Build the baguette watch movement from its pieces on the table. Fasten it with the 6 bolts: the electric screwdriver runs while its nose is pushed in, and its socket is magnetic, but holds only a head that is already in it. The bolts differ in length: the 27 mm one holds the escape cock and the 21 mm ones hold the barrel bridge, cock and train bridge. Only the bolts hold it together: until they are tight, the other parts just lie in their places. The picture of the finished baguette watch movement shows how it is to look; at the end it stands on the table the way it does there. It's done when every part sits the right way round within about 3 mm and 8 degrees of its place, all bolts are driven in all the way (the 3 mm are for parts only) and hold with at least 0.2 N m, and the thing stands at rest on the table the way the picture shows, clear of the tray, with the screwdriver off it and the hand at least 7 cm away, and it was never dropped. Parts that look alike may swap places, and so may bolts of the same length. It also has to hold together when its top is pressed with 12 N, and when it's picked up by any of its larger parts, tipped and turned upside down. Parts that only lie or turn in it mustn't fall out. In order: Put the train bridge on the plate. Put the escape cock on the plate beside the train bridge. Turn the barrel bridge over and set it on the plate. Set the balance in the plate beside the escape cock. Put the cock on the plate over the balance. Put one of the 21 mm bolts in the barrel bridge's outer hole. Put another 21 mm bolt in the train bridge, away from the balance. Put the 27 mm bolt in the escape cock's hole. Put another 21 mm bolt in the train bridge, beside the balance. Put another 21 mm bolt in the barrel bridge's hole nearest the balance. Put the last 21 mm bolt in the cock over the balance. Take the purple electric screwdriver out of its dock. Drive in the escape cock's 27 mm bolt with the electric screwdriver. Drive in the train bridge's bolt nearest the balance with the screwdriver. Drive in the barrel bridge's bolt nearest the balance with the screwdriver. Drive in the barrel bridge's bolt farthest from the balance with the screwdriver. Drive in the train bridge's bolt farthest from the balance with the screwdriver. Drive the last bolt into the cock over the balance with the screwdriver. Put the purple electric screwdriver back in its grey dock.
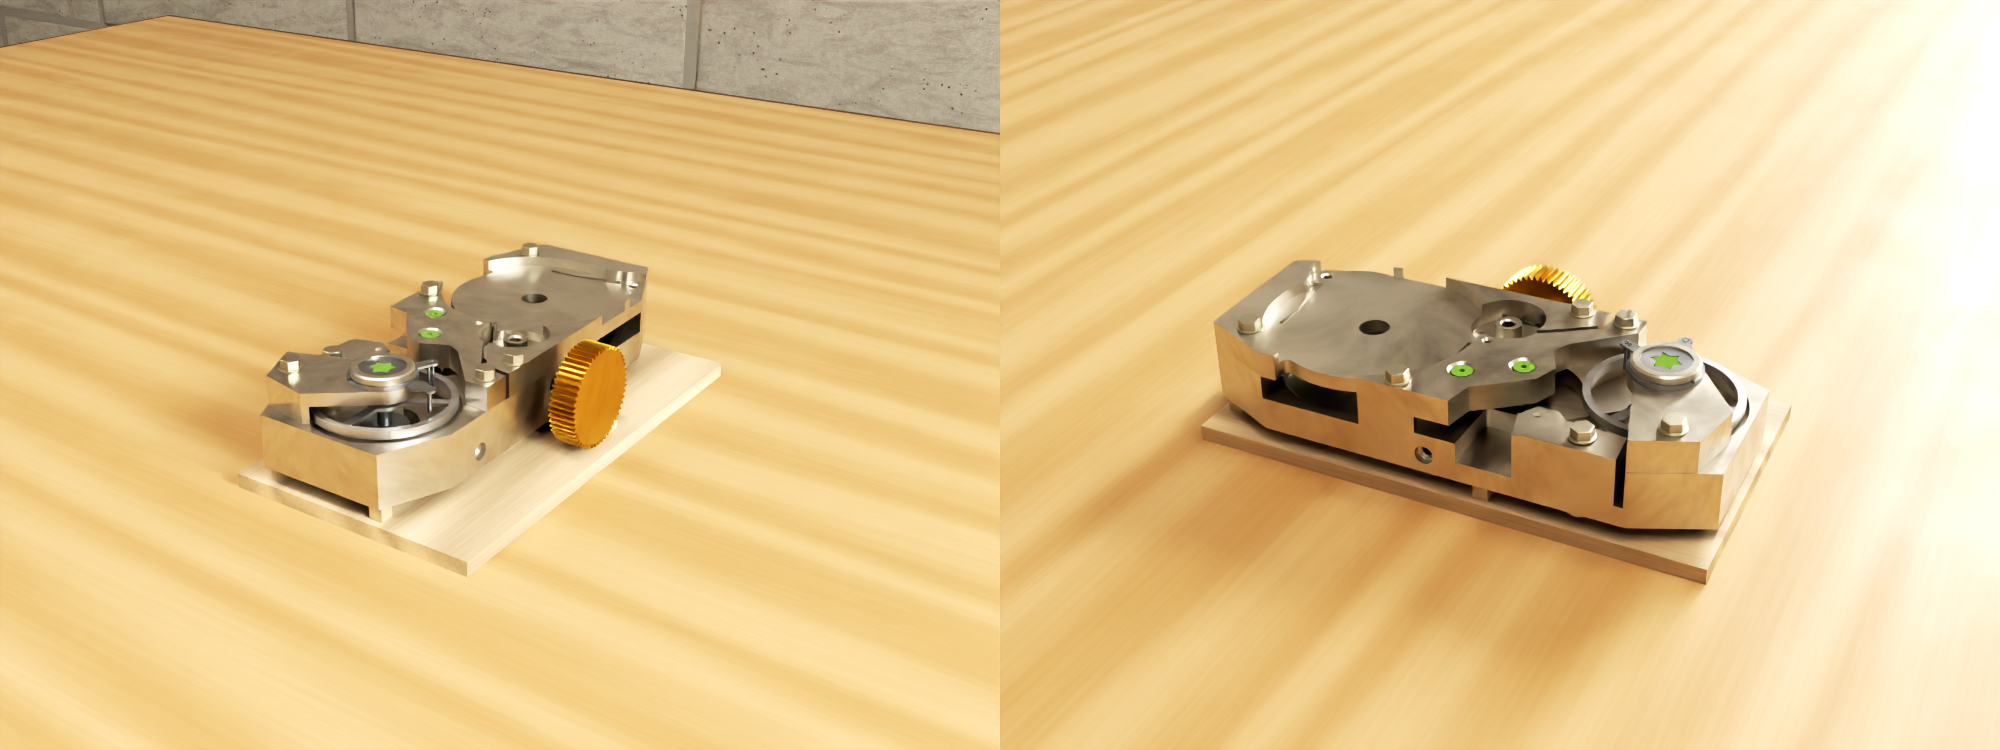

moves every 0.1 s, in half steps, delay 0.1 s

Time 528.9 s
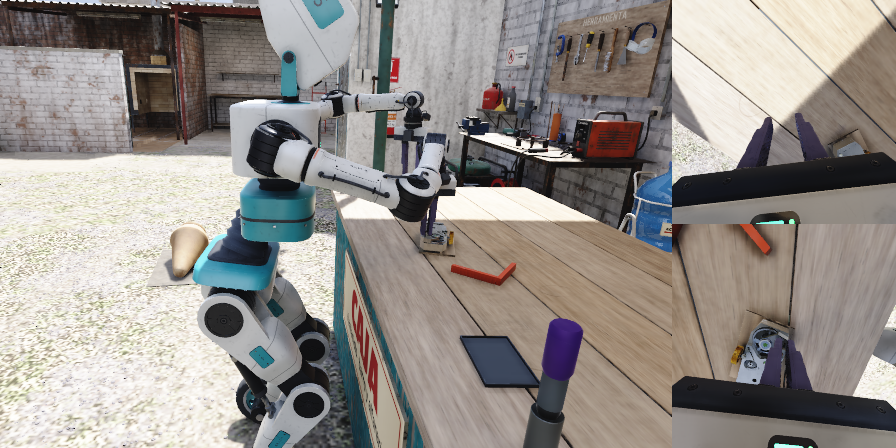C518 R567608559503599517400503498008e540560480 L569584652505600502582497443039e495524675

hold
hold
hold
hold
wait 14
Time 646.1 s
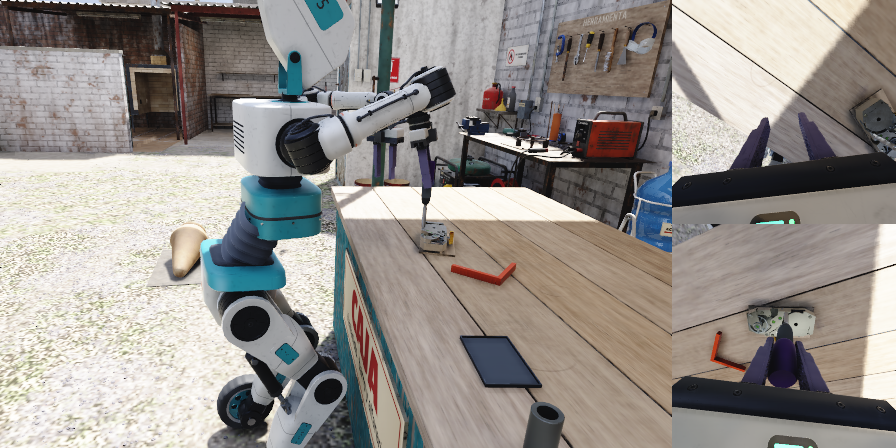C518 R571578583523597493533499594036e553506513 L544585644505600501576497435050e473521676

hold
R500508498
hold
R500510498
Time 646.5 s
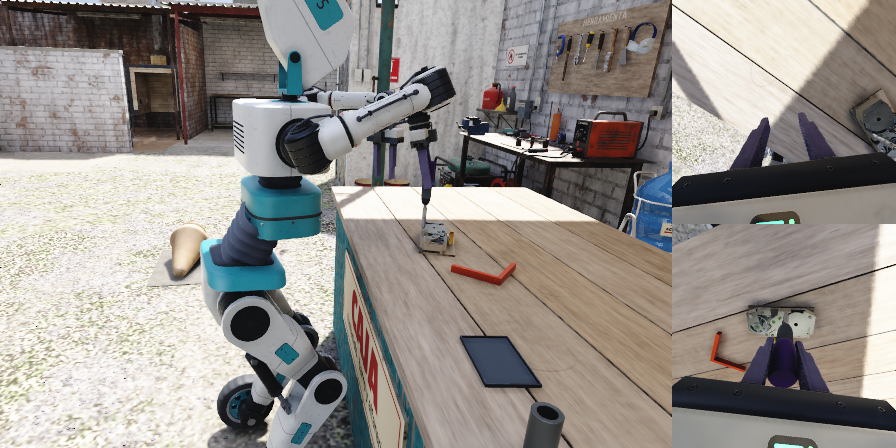C518 R571578583523597493533499594036e553506513 L544585644505600501576497435050e473521676

hold
hold
hold
hold
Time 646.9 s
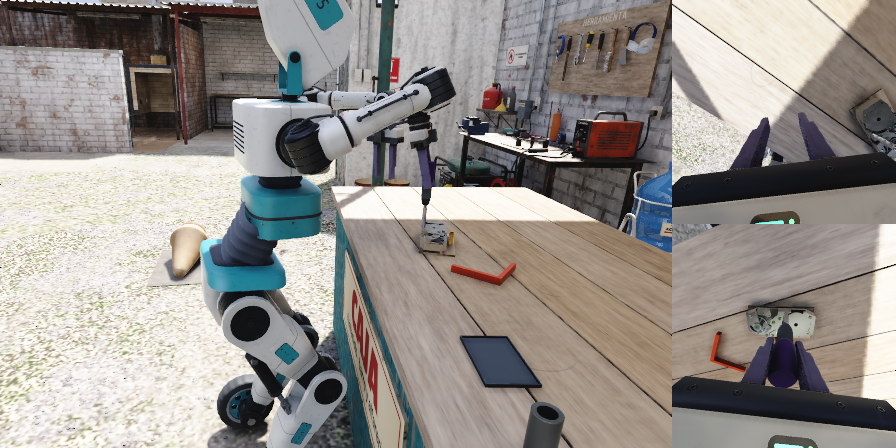C518 R571578583523597493533499594036e553506513 L544585644505600501576497435050e473521676

hold
R500510498
hold
hold
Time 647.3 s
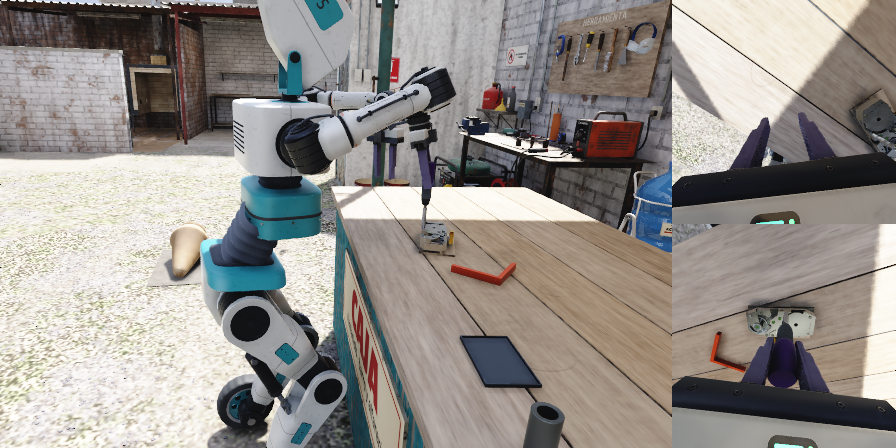C518 R571578583523597493533499594036e553506513 L544585644505600501576497435050e473521676

hold
hold
R500510500
hold
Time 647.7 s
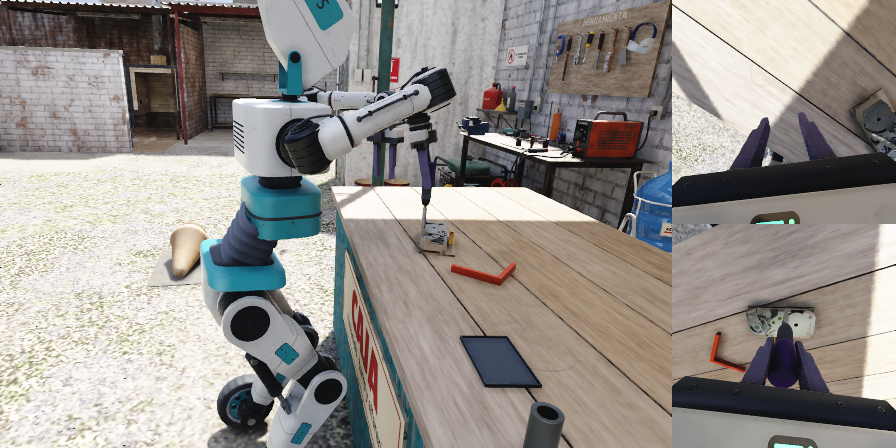C518 R571578583523597493533499594036e553506513 L544585644505600501576497435050e473521676

hold
R500510498
hold
hold
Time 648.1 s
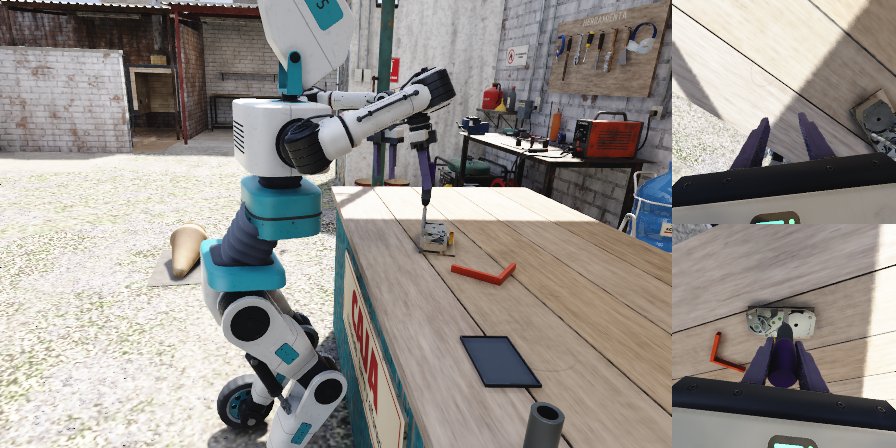C518 R571579583523597493533499594036e553506513 L544585644505600501576497435050e473521676

R500510500
hold
R498510498
hold
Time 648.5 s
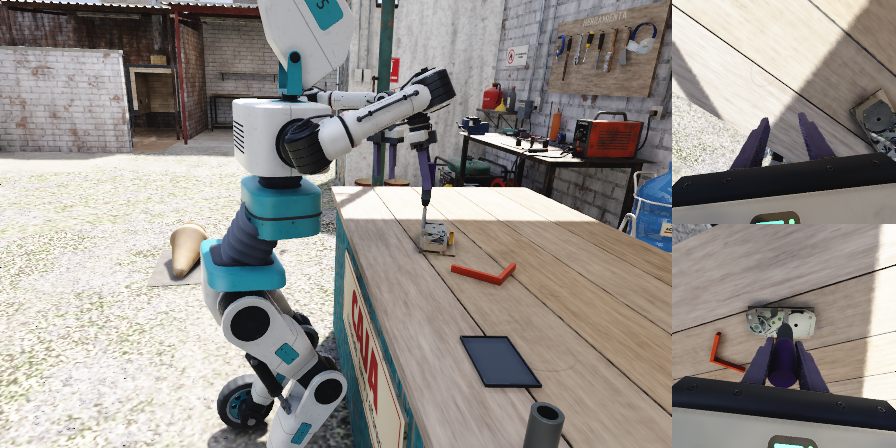C518 R571579583523597492533500595036e553506513 L544585644505600501576497435050e473521676

hold
R500510498
hold
hold
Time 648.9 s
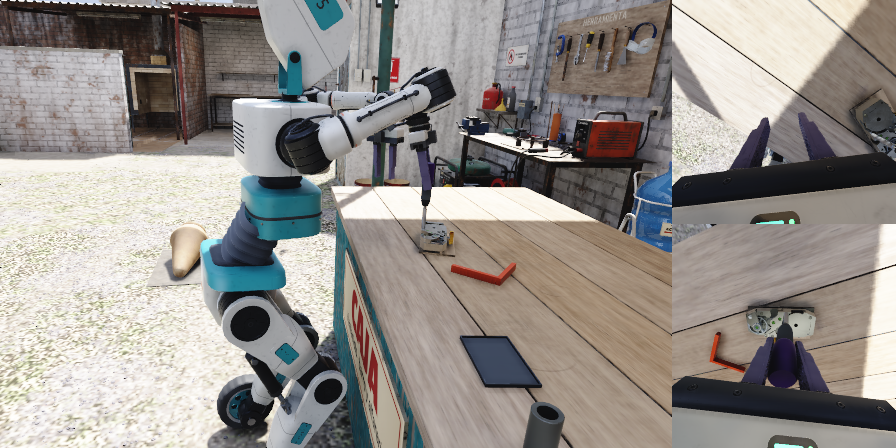C518 R571579583523597493533499594036e553506513 L544585644505600501576497435050e473521676

hold
hold
hold
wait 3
R498502498
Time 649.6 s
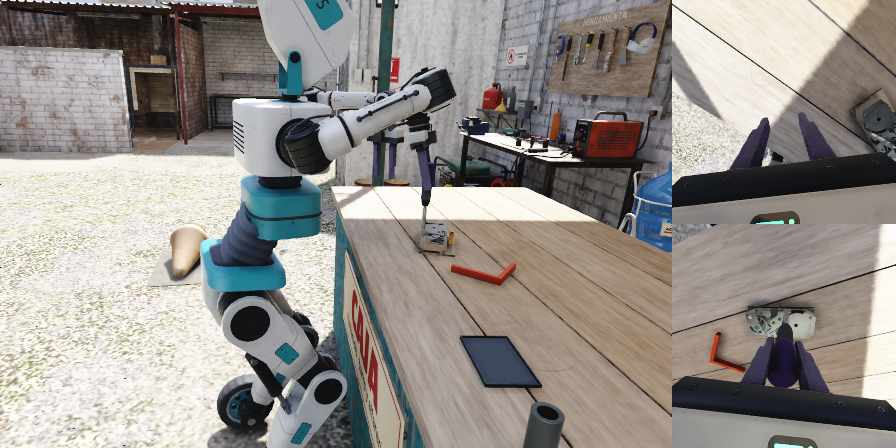C518 R571579583523597493533499594036e553506513 L544585644505600501576497435050e473521676

R498492498
R498484498
R498476496
R495458488
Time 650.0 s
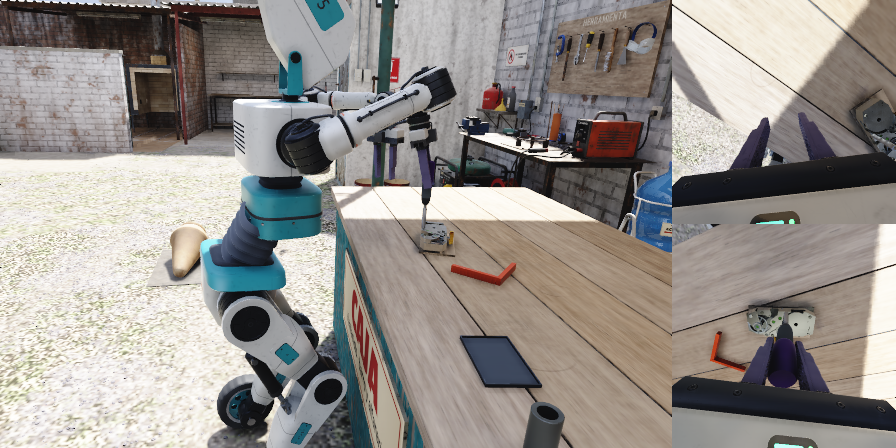C518 R571577583523597493533499594036e553506513 L544585644505600501576497435050e473521676

R495450478
R494458450
R492472422
R490494414
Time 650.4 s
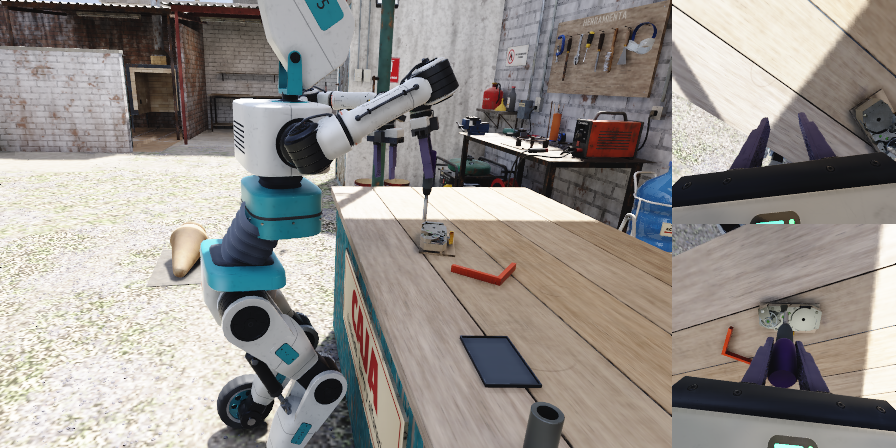C518 R570568575523597492533499594036e552501507 L544585644505600501576497435050e473521676

R490512422e502498424
R493526446498500500500
R495530474
R498520494
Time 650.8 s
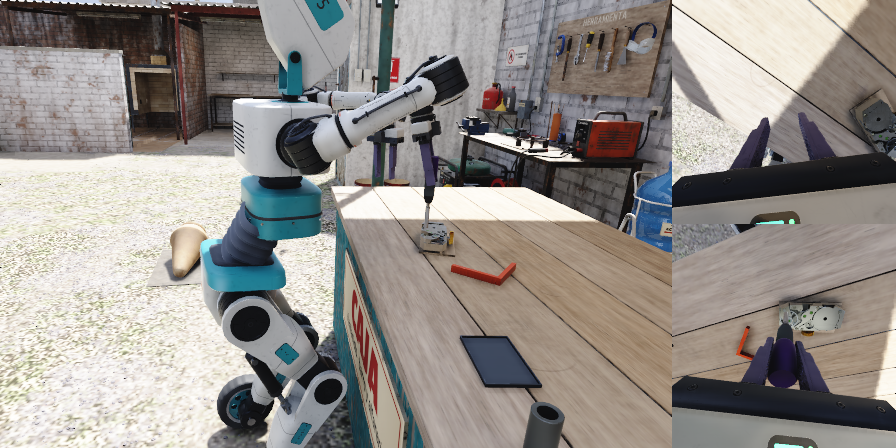C518 R568571560524597493533499595036e553501491 L544585644505600501576497435050e473521676

R500506500
hold
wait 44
R498500500
R498504498
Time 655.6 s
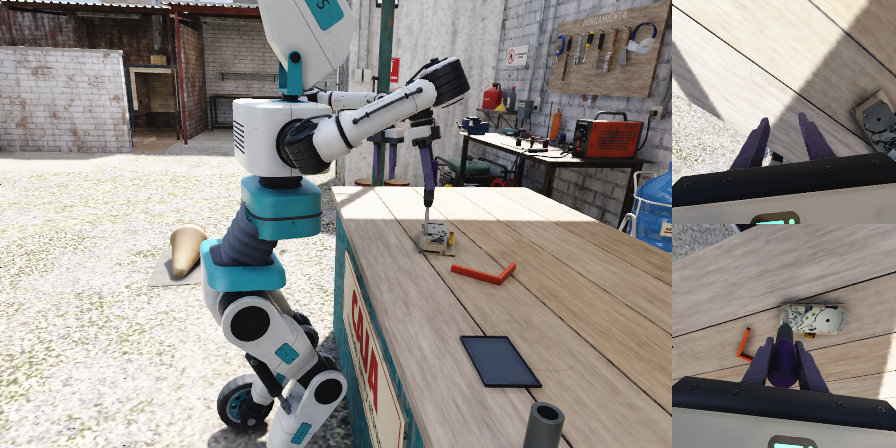C518 R568573560523597492533500594036e553502490 L544585644505600501576497435050e473521676

R500508498
R500508498
R500508500
R500506500
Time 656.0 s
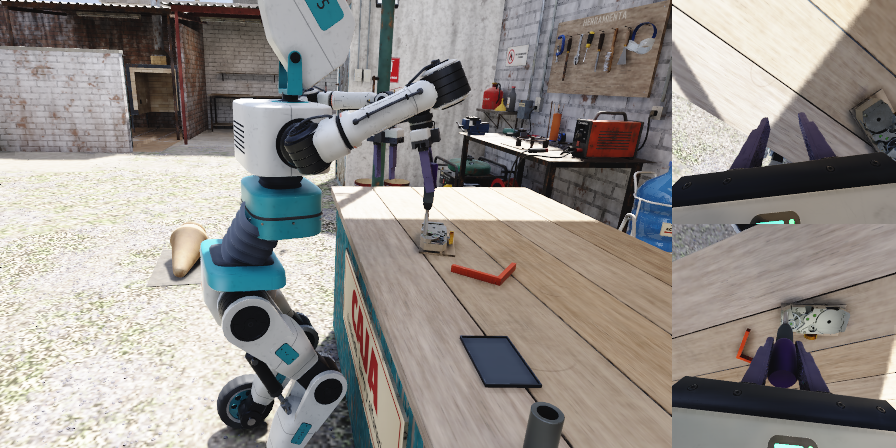C518 R568575560523597492533500594036e554503490 L544585644505600501576497435050e473521676

R500508500
hold
R500508500
hold
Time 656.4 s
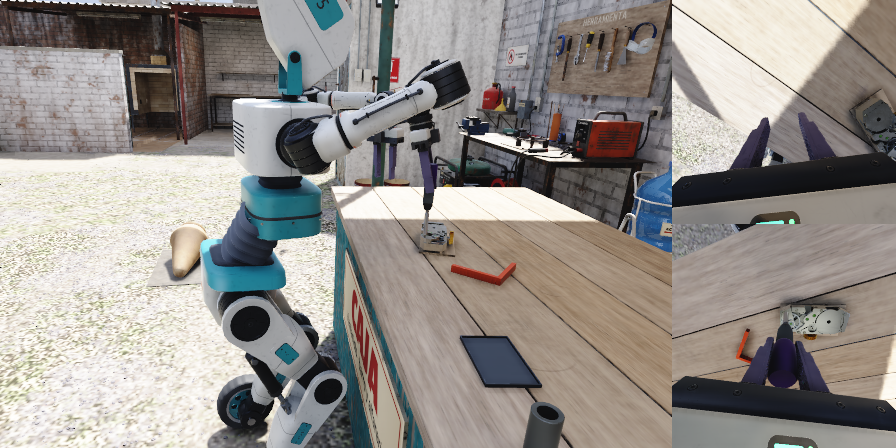C518 R568575560523597492533499594036e554503490 L544585644505600501576497435050e473521676

R500508498
R500508498
R500508498
R500508498
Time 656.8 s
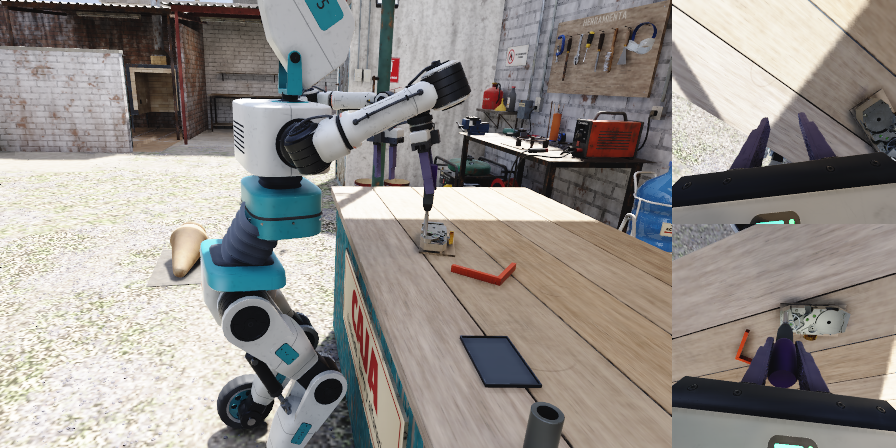C518 R568576560523597493533499594036e554503490 L544585644505600501576497435050e473521676

R500510498
hold
hold
hold
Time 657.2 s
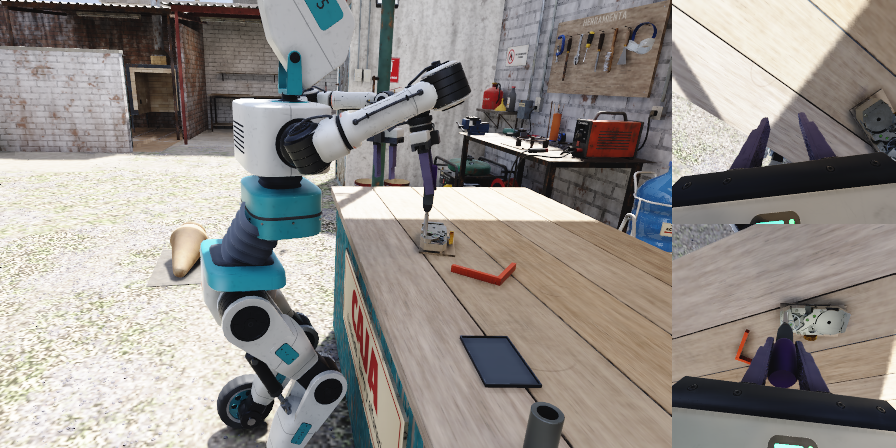C518 R568577560523597493533499594036e554504490 L544585644505600501576497435050e473521676

hold
R500508500
hold
R500508498
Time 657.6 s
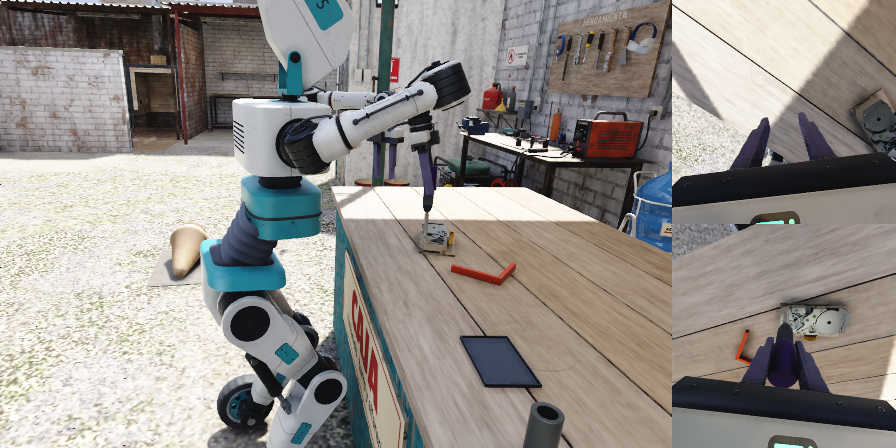C518 R568577560523597492533499594036e554504490 L544585644505600501576497435050e473521676

hold
hold
R500508498
hold
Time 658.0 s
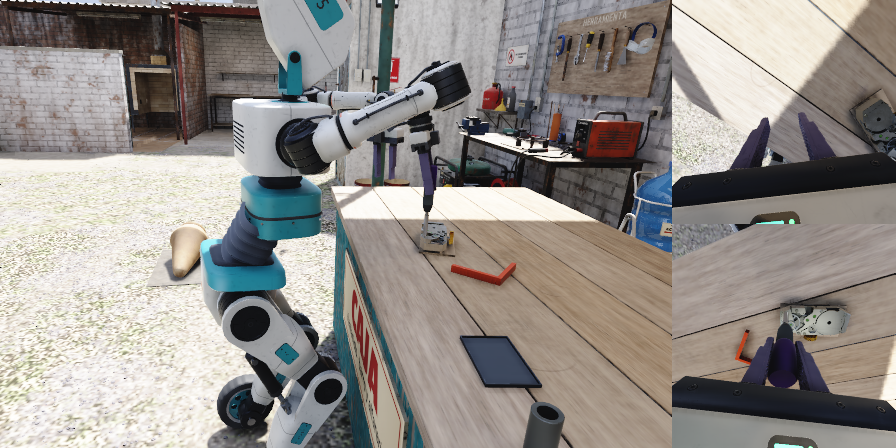C518 R568577560523597493533499594036e554504490 L544585644505600501576497435050e473521676

hold
R500508496
R500508498
R500510498
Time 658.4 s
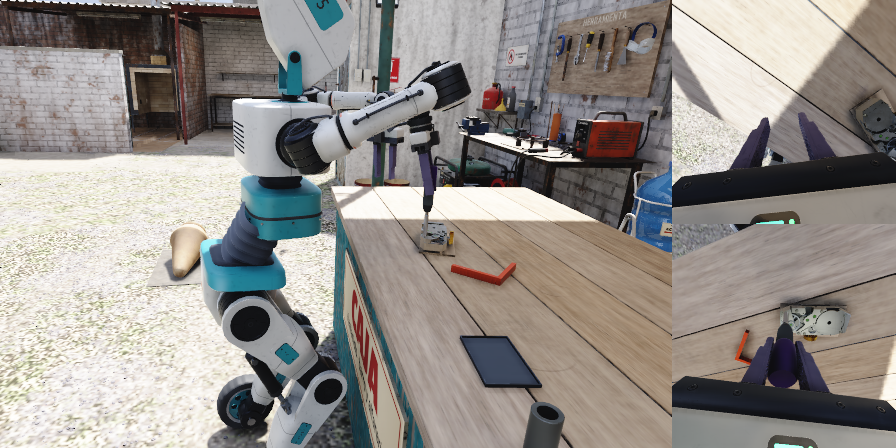C518 R568577560524597493533499594036e554504490 L544585644505600501576497435050e473521676

hold
hold
hold
R498508498
